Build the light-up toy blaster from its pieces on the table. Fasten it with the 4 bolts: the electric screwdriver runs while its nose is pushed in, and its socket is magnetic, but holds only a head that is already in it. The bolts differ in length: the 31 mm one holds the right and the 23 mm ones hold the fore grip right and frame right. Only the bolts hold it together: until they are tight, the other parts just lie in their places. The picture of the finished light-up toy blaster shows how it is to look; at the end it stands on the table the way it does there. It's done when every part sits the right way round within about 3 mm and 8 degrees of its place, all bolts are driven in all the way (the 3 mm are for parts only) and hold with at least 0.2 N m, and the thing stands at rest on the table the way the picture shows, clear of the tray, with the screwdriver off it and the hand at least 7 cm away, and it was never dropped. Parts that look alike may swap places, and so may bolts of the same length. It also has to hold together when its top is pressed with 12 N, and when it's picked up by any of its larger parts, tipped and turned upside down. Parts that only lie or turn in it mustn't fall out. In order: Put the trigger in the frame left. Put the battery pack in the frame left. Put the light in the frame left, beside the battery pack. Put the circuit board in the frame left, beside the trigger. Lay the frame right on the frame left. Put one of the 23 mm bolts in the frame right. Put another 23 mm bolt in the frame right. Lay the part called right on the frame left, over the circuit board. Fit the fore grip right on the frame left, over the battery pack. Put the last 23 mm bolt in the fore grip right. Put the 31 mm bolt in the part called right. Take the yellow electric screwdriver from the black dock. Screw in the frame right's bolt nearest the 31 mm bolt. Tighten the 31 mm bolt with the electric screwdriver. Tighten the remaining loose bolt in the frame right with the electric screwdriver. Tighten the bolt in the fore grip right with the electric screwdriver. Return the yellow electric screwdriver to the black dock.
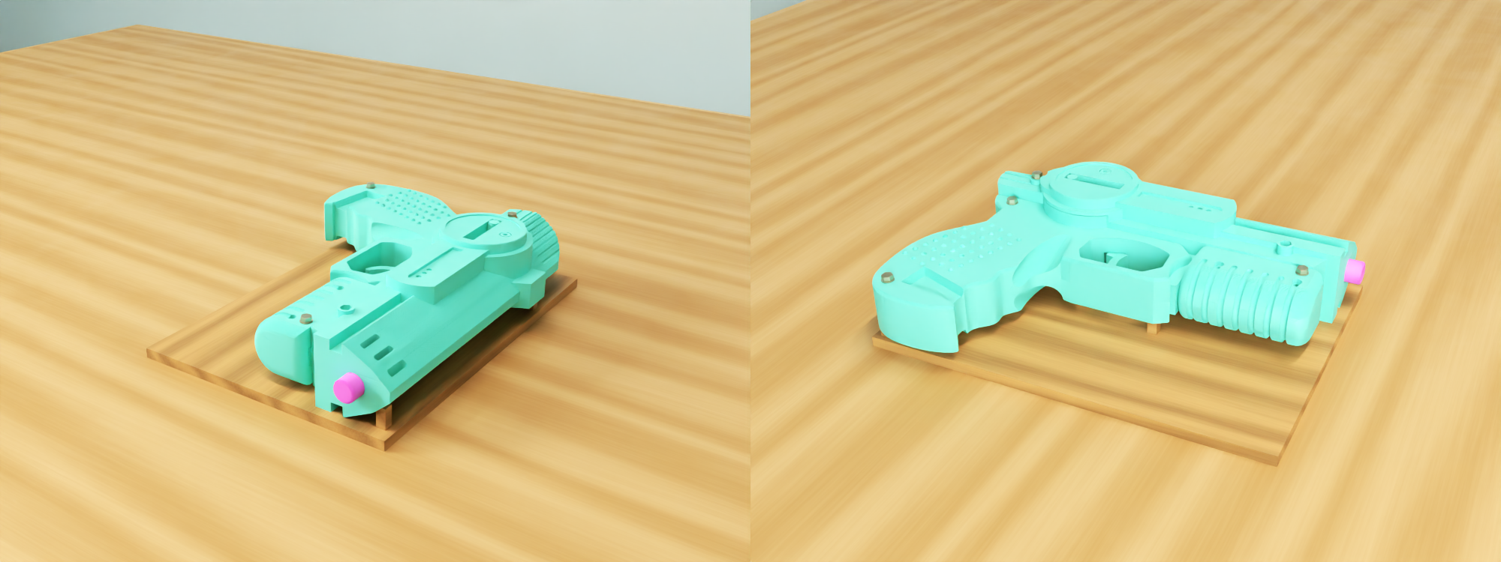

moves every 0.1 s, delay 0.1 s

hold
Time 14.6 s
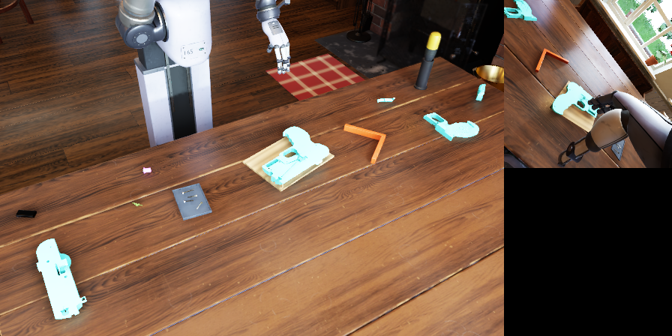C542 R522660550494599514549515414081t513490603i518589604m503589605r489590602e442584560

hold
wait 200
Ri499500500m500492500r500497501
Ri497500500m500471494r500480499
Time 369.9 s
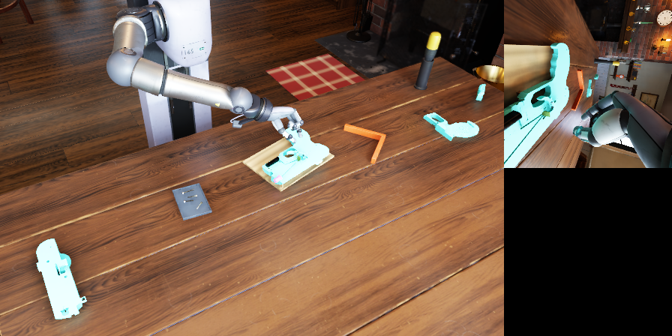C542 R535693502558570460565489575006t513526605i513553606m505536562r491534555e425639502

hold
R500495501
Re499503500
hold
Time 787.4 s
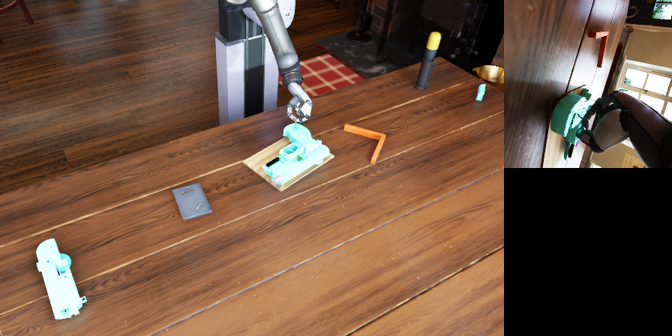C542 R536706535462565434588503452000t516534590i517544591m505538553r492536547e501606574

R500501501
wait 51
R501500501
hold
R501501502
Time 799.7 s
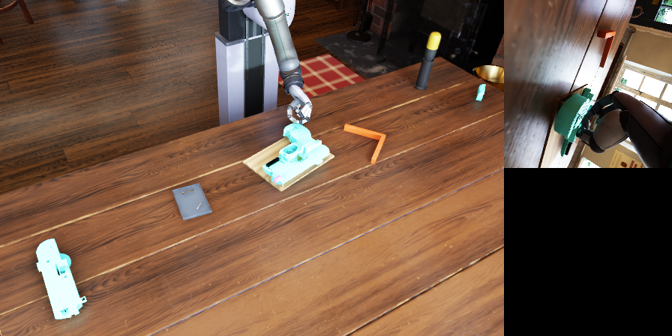C542 R536708536458556429588504452000t516534590i516544591m505538553r492536547e508609573

hold
R501499501
hold
Rt500503498
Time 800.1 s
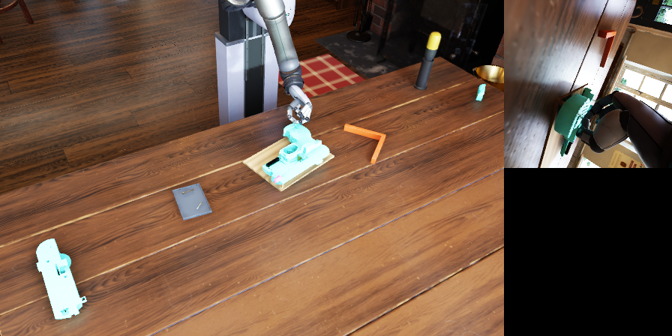C542 R536708536458556428588504452000t516535590i516544590m505538553r492536547e508610573

hold
hold
hold
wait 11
Ri500497499
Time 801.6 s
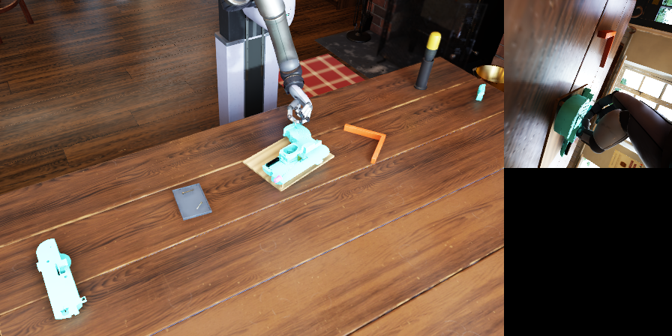C542 R536708536458556428588504452000t516535590i516544590m505538553r492536547e508610573

hold
hold
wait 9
Rt500504498
hold
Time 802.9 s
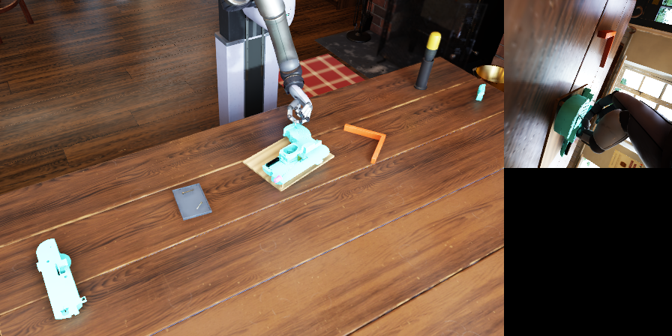C542 R536708536458556428588504452000t516534590i516543591m505538553r492536547e508610573

hold
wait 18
R500498500502500499500
R500498500504500497500
R499497499506500496500
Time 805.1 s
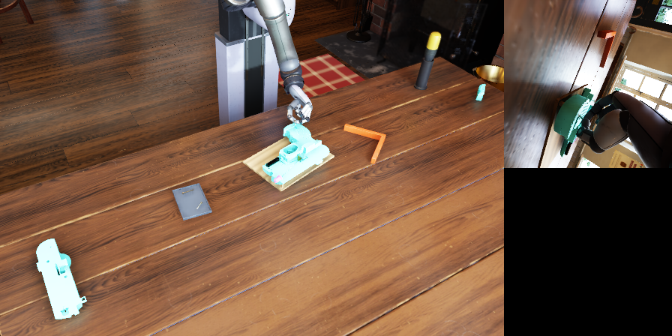C542 R536708536458557429588504452000t516535590i516544591m505538553r492536547e507609573

R499497499507500495500
hold
R500499501503500498500
R501499501
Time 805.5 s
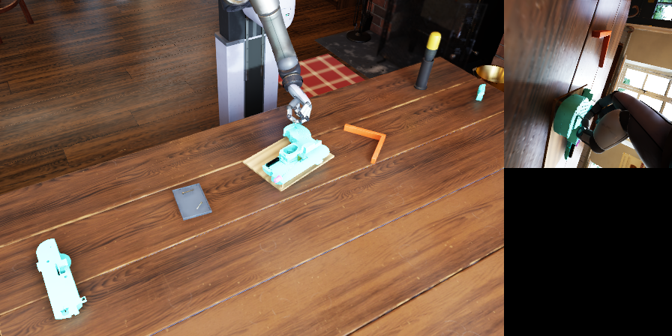C542 R536707535461564433588503452000t516535590i516544591m505538553r492536547e503607573

hold
hold
Rt499504497
hold
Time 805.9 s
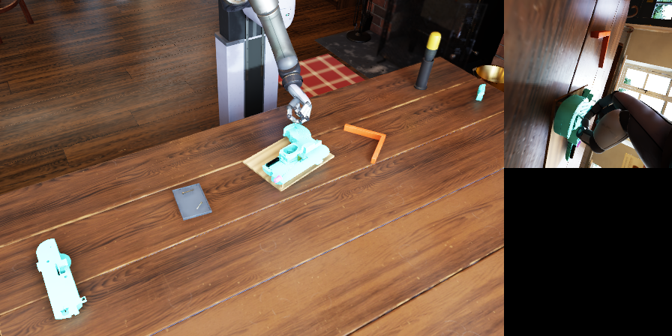C542 R536707535462565434588503452000t516535590i516544591m505538553r492536547e502607573

hold
hold
hold
Rt501504498
